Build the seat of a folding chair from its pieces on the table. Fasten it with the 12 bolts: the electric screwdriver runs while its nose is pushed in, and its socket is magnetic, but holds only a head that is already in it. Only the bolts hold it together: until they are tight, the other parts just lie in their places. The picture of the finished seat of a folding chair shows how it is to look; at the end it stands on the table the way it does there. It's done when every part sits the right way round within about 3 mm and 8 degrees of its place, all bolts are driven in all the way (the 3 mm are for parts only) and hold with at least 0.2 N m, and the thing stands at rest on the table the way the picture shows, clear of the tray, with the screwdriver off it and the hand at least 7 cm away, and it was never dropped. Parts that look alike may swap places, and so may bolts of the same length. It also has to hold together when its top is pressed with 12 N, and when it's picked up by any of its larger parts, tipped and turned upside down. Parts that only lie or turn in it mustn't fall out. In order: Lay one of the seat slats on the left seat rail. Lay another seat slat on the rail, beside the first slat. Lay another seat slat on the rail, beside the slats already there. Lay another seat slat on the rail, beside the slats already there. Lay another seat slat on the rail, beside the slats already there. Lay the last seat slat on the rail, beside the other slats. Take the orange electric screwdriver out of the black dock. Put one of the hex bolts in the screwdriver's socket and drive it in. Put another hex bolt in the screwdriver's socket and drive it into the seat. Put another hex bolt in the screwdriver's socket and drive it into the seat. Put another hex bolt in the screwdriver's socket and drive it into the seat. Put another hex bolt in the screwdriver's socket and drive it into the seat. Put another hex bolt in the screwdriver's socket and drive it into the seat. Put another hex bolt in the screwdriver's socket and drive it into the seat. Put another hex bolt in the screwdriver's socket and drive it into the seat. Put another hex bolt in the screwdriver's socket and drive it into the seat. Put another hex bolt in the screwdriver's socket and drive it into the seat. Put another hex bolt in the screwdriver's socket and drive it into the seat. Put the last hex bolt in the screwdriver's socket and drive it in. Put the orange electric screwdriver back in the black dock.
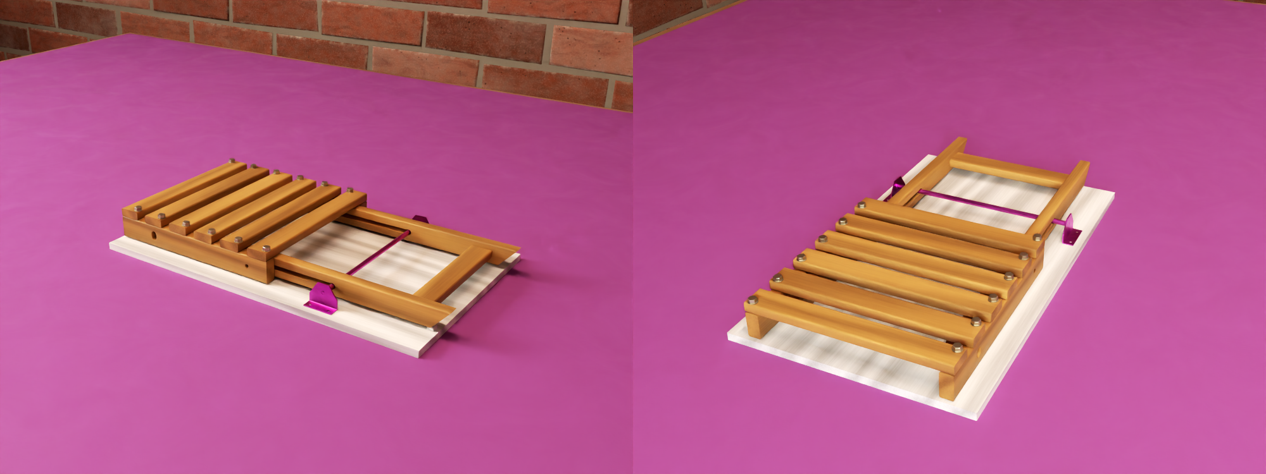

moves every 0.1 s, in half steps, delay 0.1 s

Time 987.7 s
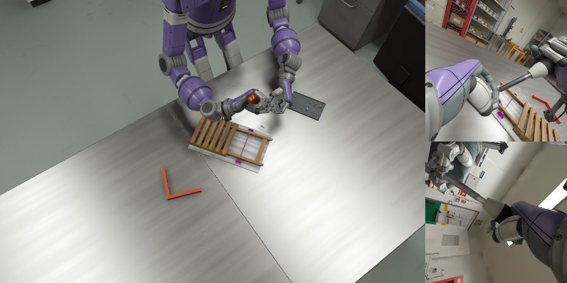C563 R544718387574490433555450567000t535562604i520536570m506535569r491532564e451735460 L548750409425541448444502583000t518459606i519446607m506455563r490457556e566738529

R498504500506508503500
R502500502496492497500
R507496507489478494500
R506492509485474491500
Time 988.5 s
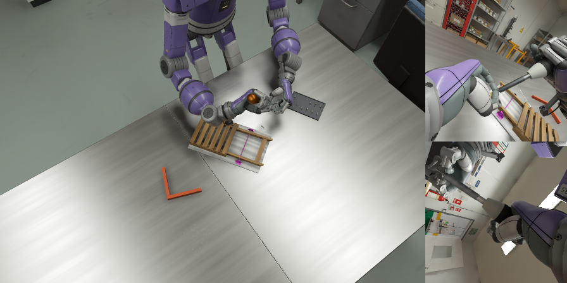C563 R545717390582481445542453578000t535562604i520536570m505535569r491532564e453734455 L548750409425541448444502583000t518459606i519446607m506455563r490457556e566738529

R494508491516526511500
R492506490514526511500
R493506495511518506500
R498502500502504500500i501510488m500510489
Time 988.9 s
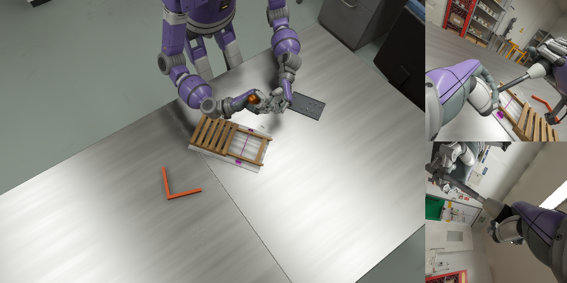C563 R544719387573492432556450566000t535562604i520536570m505535569r491532564e450735461 L548750409425541448444502583000t518459606i519446607m506455563r490457556e566738529

R505498505493488495500
R507496507491482494500
hold
hold
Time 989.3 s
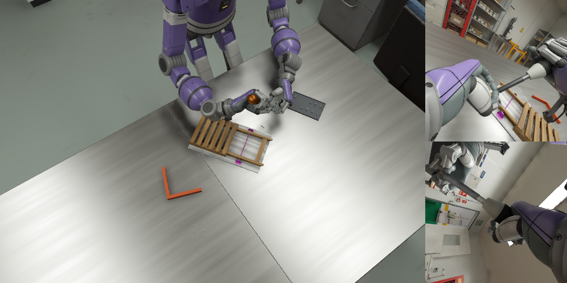C563 R545718389578486439549451573000t535562604i520536570m505535569r491532564e452735458 L548750409425541448444502583000t518459606i519446607m506455563r490457556e566738529

hold
hold
hold
Rm501510489
hold
hold
hold
hold
hold
Rm500510489
hold
hold
Lt502496498
Li501505497
Rm499510489
hold
hold
hold
hold
hold
hold
Rm500510489
hold
hold
hold
hold
Rm501510489
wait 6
Rm500510489
hold
hold
hold
hold
hold
Rm499510489
hold
hold
hold
hold
hold
Rm500510489
hold
hold
hold
Ri501510487
hold
Rm501510489
hold
hold
Lt502495498
hold
hold
hold
Rm500510489
hold
hold
hold
Ri502510488
hold
hold
hold
Rm499510489
hold
hold
hold
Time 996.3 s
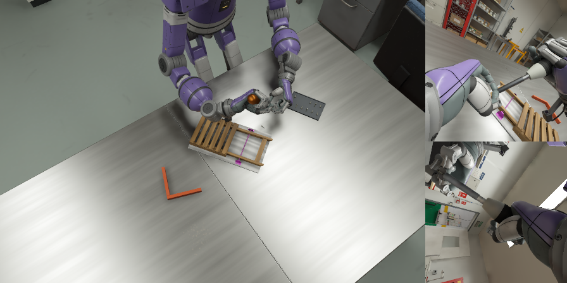C563 R545718389578487439549451573000t535562604i520536570m505535569r491532564e451735458 L548750409425541448444502583000t518459606i519446607m506455563r490457556e566738529

hold
hold
Rm500510489
hold
Ri501510488
hold
hold
Lt503495497
hold
Rm501510489
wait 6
Rm500510489
hold
hold
hold
hold
hold
Rm499510489
hold
hold
hold
hold
hold
Rm500510489
Li500504498
L498500500t501498499i500502499
Lt500501500i501500500
L500500500i500499500
L502498500t501500500i501500500
R500496500m501510489 L507496505t500501500i500499500
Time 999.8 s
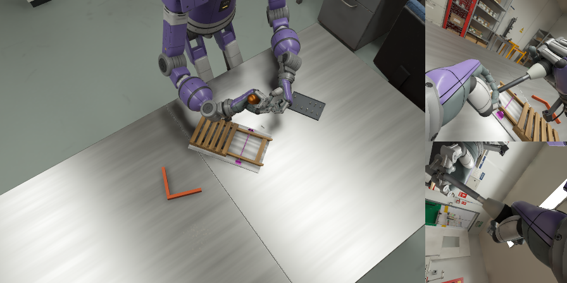C563 R545718389578487439549451573000t535562604i520536570m505535569r491532564e451735458 L548750409425541448444502583000t518460606i520446607m506455563r490457556e566738529

R496492497 L514492511
R489486492495502503500 L522488512504504499500t500505500i499495500
R479480484492502509500 L527484507510510500500i499495500m500501504r500501503
R468480474484504517500 L529482495519516497500m500502507r500501505
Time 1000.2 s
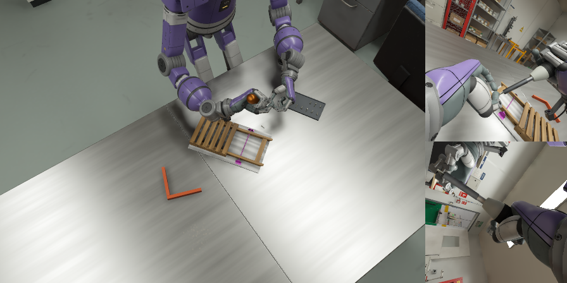C563 R542715387578487439551456574000t535562604i520536570m506535569r491532564e449734456 L553747411423543453448499585001t518465606i519441607m506456565r490458557e571736529

R458486462474506528500 L526486482526520493500i499498501m500502508r500501505
R450496454467508536500m500510489 L516496470531518486500m500500506r500501506
R441506448461510545500 L505504464533514478500m500499504r500501505
R439514448458510549500 L489516463531506467500t500501501m500500502r500501504
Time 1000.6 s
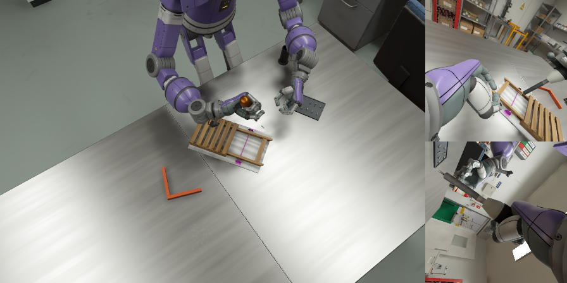C563 R532715378577491437562486577000t535562604i520536570m506535569r491532564e437726448 L555747406423558471457487589002t518465606i518440608m507457572r490459564e580731516

R440520452458510547500 L474524465524496460500m500500502e492486437
R449526458464508540500m499510489 L462532466519488455500e486490446
R461532468474506532500 L455538471511486453500
R475536479484504521500 L456538475506490458500
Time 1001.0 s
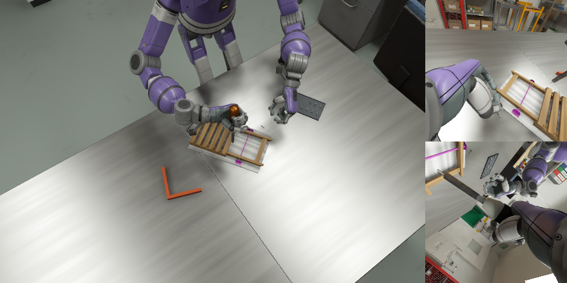C563 R522721369575496434565524572000t535562604i520536570m505535569r491532564e428718443 L550755400446581477448489585003t518466607i518440608m507457574r490460566e576729505

R486538489491504513500 L455532479502494466500
R494532497 L466524483501498474500
R498524502 L478516488499500484500
R500514502 L489510492500502492500
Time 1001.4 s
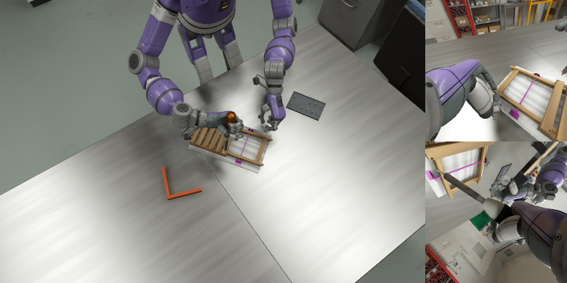C563 R520727368574497433565530570000t535562604i520536570m505535569r491532564e428719444 L543760396463590477445499583003t518466607i518440608m507457574r490460566e568730500

R500506502
Rm500510489
hold
R502500500
hold
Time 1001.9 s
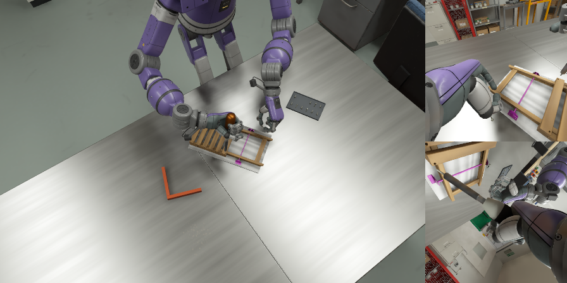C563 R520728368574497433565530570000t535562604i520536570m505535569r491532564e428719444 L542761396464590477445500584003t518466607i518440608m507457574r490460566e568730499

hold
hold
hold
hold
hold
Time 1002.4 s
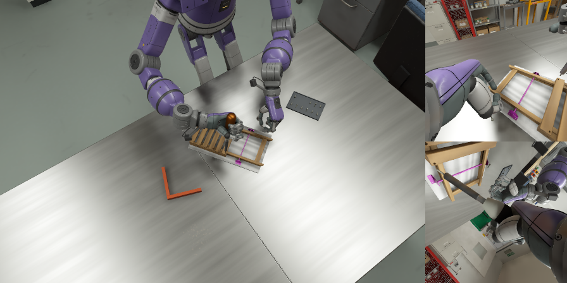C563 R520729368574497433565530570000t535562604i520536570m505535569r491532564e428719444 L543761396464590477445499584003t518466607i518440608m507457574r490460566e568730499

hold
hold
Rm501510489
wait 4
Rm500510489
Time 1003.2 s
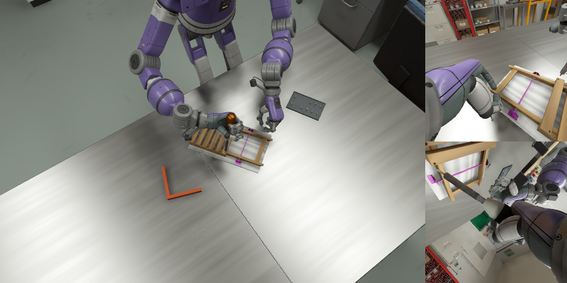C563 R520729368574497433565530570000t535562604i520536570m506535569r491532564e428719444 L543761396464590477445499584003t518466607i518440608m507457574r490460566e568730499

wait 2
R502502502500500502500
R503506505m499510489
R503510505
R502510502
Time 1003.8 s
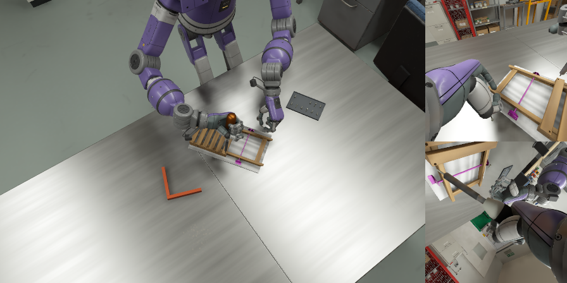C563 R520729369574497433564531570000t535562604i520536570m505535569r491532564e428719445 L543761396464590477445499584003t518466607i518440608m507457574r490460566e568730499

R500510500r499511488
R500508500
R500506500
R500504500502500502500
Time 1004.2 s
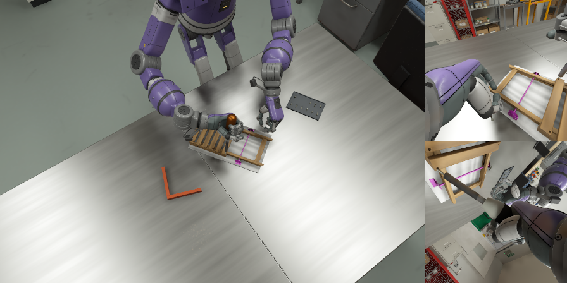C563 R520732369574497433564531570000t535562604i520536570m505535569r491532564e429720445 L543761396464590477445499584003t518466607i518440608m507457574r490460566e568730499

R500504502
hold
R500502502m500510489
R500500500502500500500
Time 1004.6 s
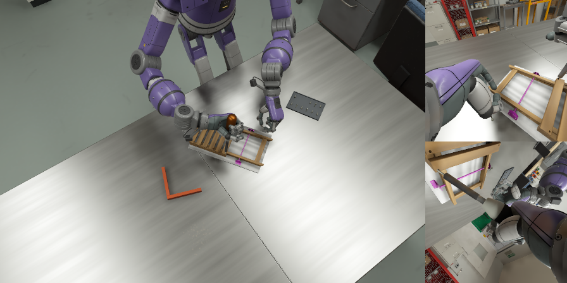C563 R520732369574498433564531570000t535562604i520536570m505535569r491532564e429720445 L543761396464590477445500584003t518466607i518440608m507457574r490460566e568730499

R496500491509500496500i501510487
R492496480518500493500
R489496471522500492500
R490498470524500492500
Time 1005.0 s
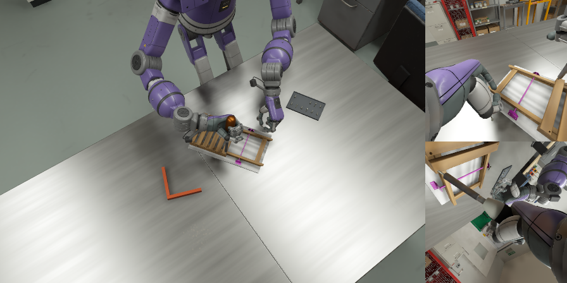C563 R519732367574501433565524572000t535562604i520536570m505535569r491532564e430720443 L542761396464590477445499584003t518466607i518440608m507457574r490460566e568730499

R489502471524500490500r499511487
R489502473522500492500
R493502482515500497500
R498500491m501510489
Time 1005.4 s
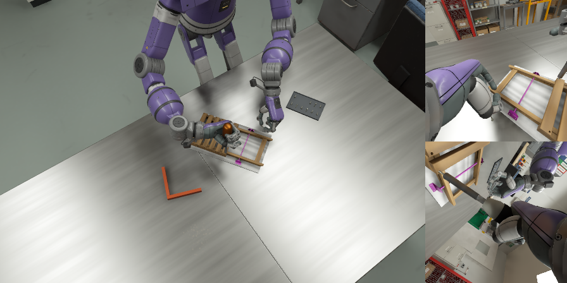C563 R517733361575506434566508575000t535562604i520536570m505535569r491532564e434719439 L543761396464590477445500584003t518466607i518440608m507457574r490460566e568730499

R498502498
R500500500
R500500500
R500502502
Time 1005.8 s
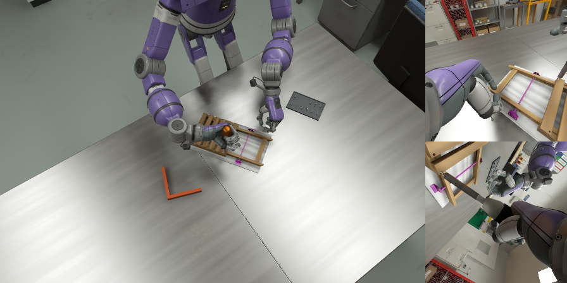C563 R517733360575507434566507575000t535562604i520536570m506535569r491532564e434719439 L543761396464590477445500584003t518466607i518440608m507457574r490460566e568730499

Rm500510489
R500502500
hold
hold
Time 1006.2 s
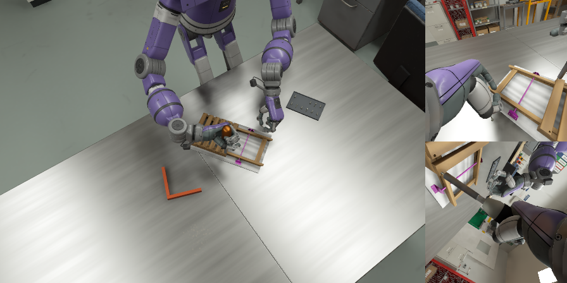C563 R517734360575507434566507575000t535562604i520536570m506535569r491532564e434719439 L543761396464590477445499584003t518466607i518440608m507457574r490460566e568730499

hold
Rm499510489
Re472470485
Ri502510488
hold
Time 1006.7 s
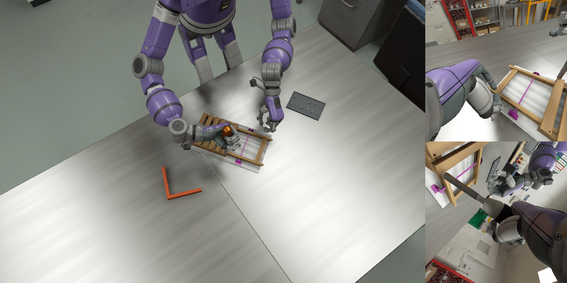C563 R517734360574507434566507575000t535562604i520536570m505535569r491532564e431716437 L542761396464590477445500584003t518466607i518440608m507457574r490460566e568730499

hold
R500500500500500500500
hold
Rm500510489
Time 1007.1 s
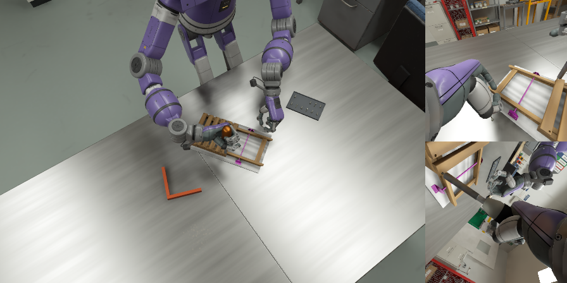C563 R517734360574507434566507575000t535562604i520536570m505535569r491532564e431716437 L543761396464590477445499584003t518466607i518440608m507457574r490460566e568730499

Rr498511487
hold
hold
Rr499511487
hold
hold
hold
Ri501510488
hold
hold
Rm501510489
hold
hold
hold
hold
Rm500510489
Rr499511487
hold
hold
Ri501510487
hold
Rm499510489
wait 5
Rm500510489
hold
hold
hold
hold
R500504500
R500506500498500498500
R500508500m501510489
R500508500
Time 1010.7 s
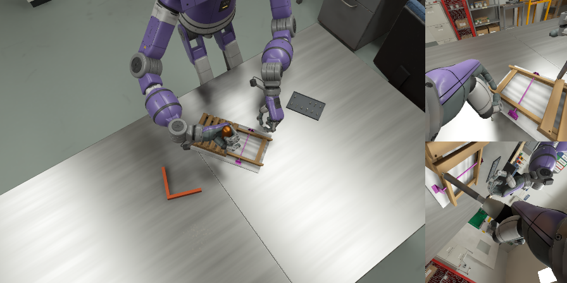C563 R517734360574506433566507575000t535562604i520536569m505535569r491532564e431716437 L542761396464590477445500584003t518466607i518440608m507457574r490460566e568730499

R500508500
hold
Rr500511487
R500508500i502510488
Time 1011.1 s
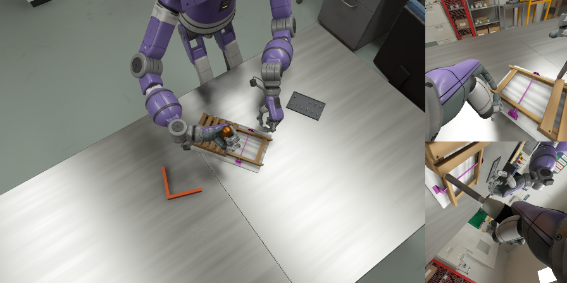C563 R517735360574506434566507575000t535562604i520536569m506535569r491532564e431716437 L543761396464590477445500584003t518466607i518440608m507457574r490460566e568730499

Rm500510489
hold
Rr499511487
hold
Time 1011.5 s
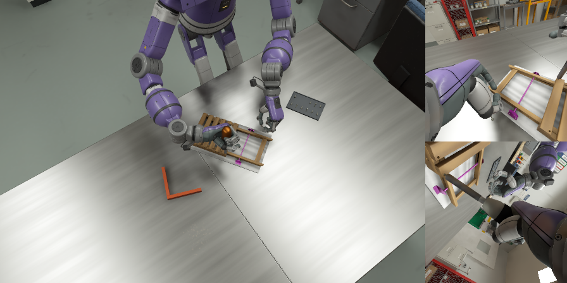C563 R517735360574507434566507575000t535562604i520536570m506535569r491532564e431716437 L542761396464590477445500584003t518466607i518440608m507457574r490460566e568730499

R500508502
hold
hold
R500508500498500498500
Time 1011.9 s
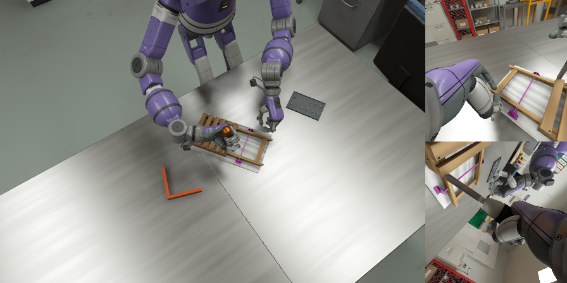C563 R517735360574506434566507575000t535562604i520536570m506535569r491532564e431716437 L543761396464590477445500584003t518466607i518440608m507457574r490460566e568730499

Rm499510489
hold
Ri501510488
R500508502
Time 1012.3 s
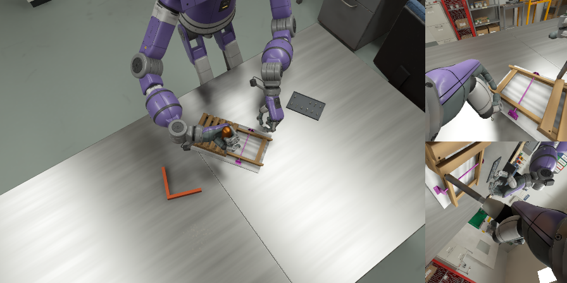C563 R517735360574506434566507575000t535562604i520536570m505535569r491532564e432716437 L542761396464590477445500584003t518466607i518440608m507457574r490460566e568730499

hold
Rr499511487
Rm500510489
R500508500
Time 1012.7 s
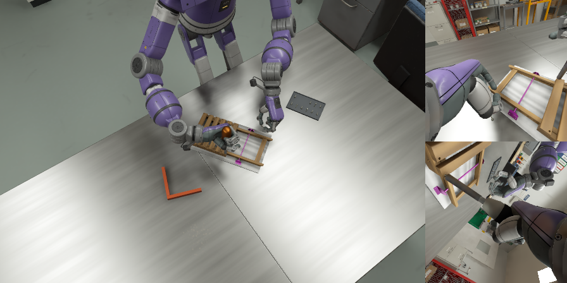C563 R517735360574506434566507575000t535562604i520536570m505535569r491532564e432716437 L543761396464590477445500584003t518466607i518440608m507457574r490460566e568730499

hold
hold
Rm501510489
R500508500
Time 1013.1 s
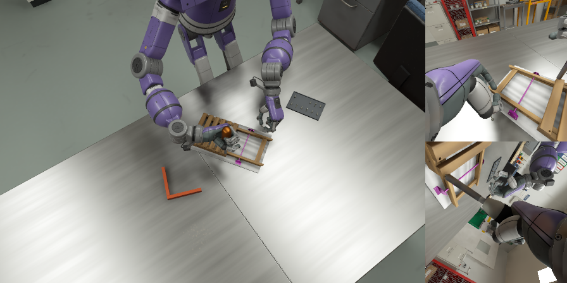C563 R517735360574506434566507575000t535562604i520536570m505535569r491532564e432716437 L543761396464590477445500584003t518466607i518440608m507457574r490460566e568730499

hold
hold
R500508502r498511487
hold
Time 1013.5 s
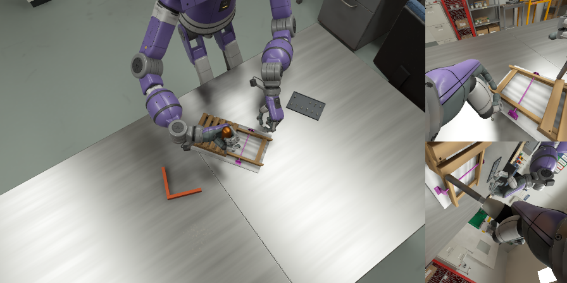C563 R517736360574506434566507575000t535562604i520536570m506535569r491532564e432716437 L543761396464590477445500584003t518466607i518440608m507457574r490460566e568730499

hold
R500508500m500510489r499511487
hold
hold
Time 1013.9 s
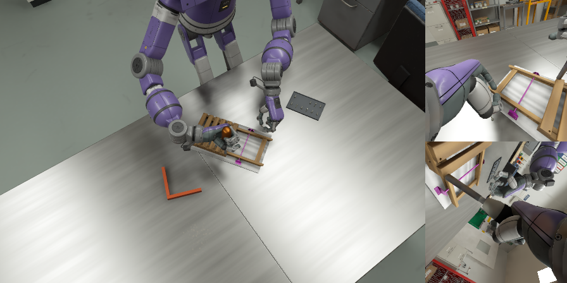C563 R517736360574506434566507575000t535562604i520536570m506535569r490532564e432717437 L543761396464590477445500584003t518466607i518440608m507457574r490460566e568730499

hold
R500510502
hold
R500508500
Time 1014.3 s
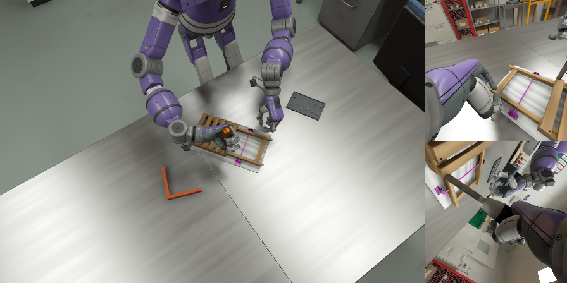C563 R517736360574506434566507575000t535562604i520536570m506535569r491532564e432717437 L543761396464590477445500584003t518466607i518440608m507457574r490460566e568730499

hold
hold
R500508502
hold
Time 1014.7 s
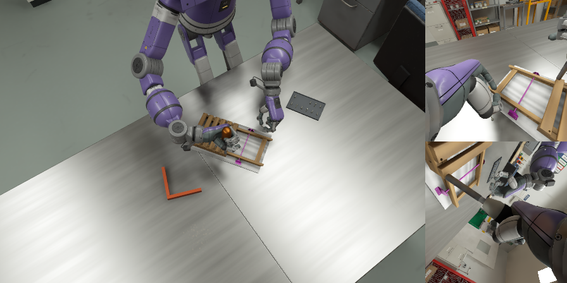C563 R517736360574506434566507575000t535562604i520536570m506535569r491532564e432717437 L543761396464590477445500584003t518466607i518440608m507457574r490460566e568730499

Rr500511487
R500510500
Rm499510489
hold
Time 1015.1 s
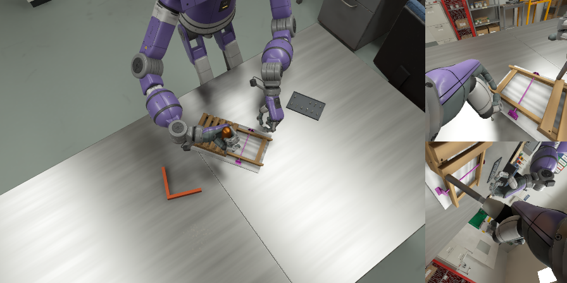C563 R517736360574506434566507575000t535562604i520536570m506535569r491532564e432717437 L543761396464590477445500584003t518466607i518440608m507457574r490460566e568730499

hold
Rr499511487
Rm500510488
R500506502
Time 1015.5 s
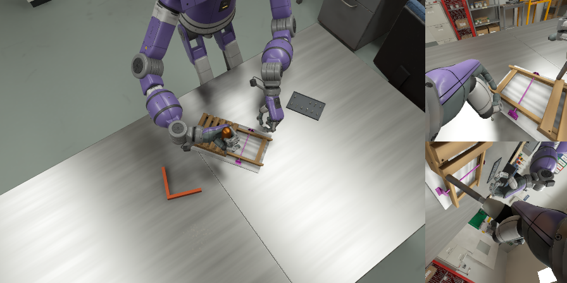C563 R517736360575507434566506575000t535562603i520536570m505535569r491532564e432717437 L543761396464590477445500584003t518466607i518440608m507457574r490460566e568730499

hold
Ri502510487e479470484
hold
Rm501510488
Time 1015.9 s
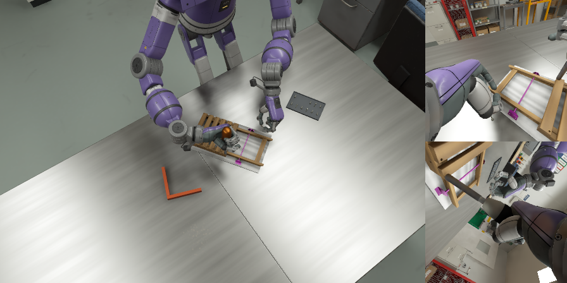C563 R517736360575506434566507575000t535562603i520536570m505535569r491532564e429712435 L543761396464590477445500584003t518466607i518440608m507457574r490460566e568729499

hold
hold
hold
Ri501510487
hold
hold
hold
hold
Rm500510489
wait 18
Rm499510489r498511486
hold
hold
hold
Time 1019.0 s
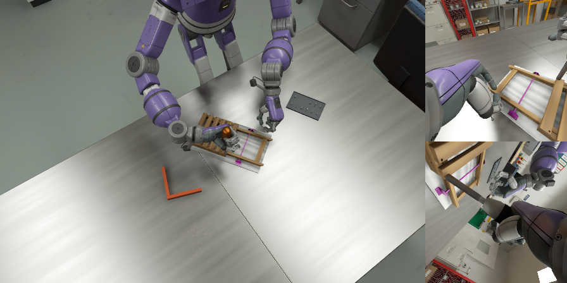C563 R517736360575506434566507575000t535562603i520536570m506535569r491532564e429712435 L543761396464590477445500584003t518466607i518440608m507457574r490460566e568729499

Rr499511487
Rm500510489
hold
Rm501511489
hold
Rr500511487
hold
hold
hold
hold
hold
hold
hold
hold
Rr499511487
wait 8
Ri502510488
hold
hold
Rm500510489
hold
hold
hold
Rr499511488 L500500498498500500500
R502508500500500500500 L505498495494504501500
R504506499502500502500 L514494492489506504500
R507506495505500507500 L529484485482512509500
R512508492508500510500 L543472478477518514500e557484511
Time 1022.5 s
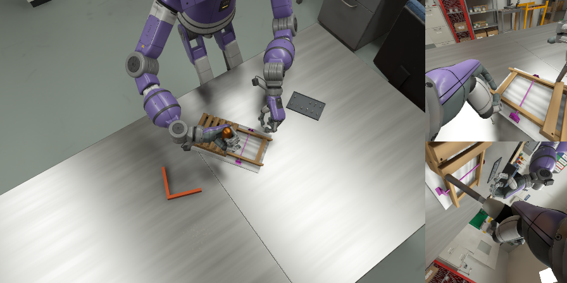C563 R518736359574511434566507575000t535562603i520536570m506535569r491532564e429711433 L546759393459586471450506587003t518466607i518440608m507457574r490460566e571729501

R515510487512500514500 L561458471482524519500
R519512483515500517500i501510487 L569448466494526521500
R522514482519500520500m499510489 L567442468513522517500
R520516481519500520500 L551448477531516508500
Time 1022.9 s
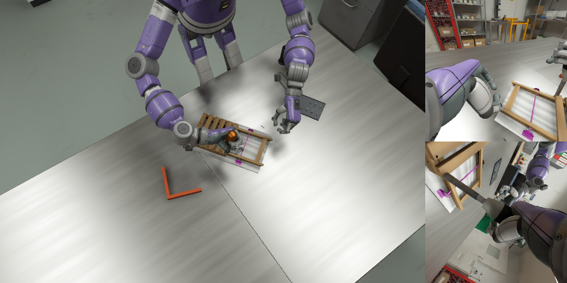C563 R521739357572525436565507576000t535562603i520536570m505535569r491532564e431707427 L557750388446581476463502593003t518466607i518440608m507457574r490460566e586719496

R517514483517500519500r498511487 L521462496542504494500
R517512485515500519500 L500476512546494480500
R514506488513500515500 L478498532541482465500
R510498490510500512500m500510489 L463514546533472455500e483488472
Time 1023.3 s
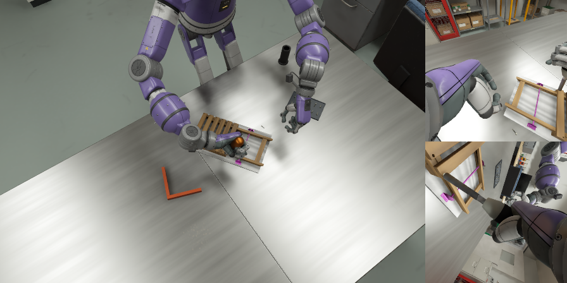C563 R525742354568540439564506576000t535562603i520536570m505535569r490532564e436703422 L559745391456590500459479589003t518466607i518440608m507457574r490460566e588709485

R505488495507500507500 L447528555520466449500
R502486498505502507500r499511487 L438532557508466447500
R500484500 L441530552500472455500
R500486500502500502500m501510489 L453526542499476463500
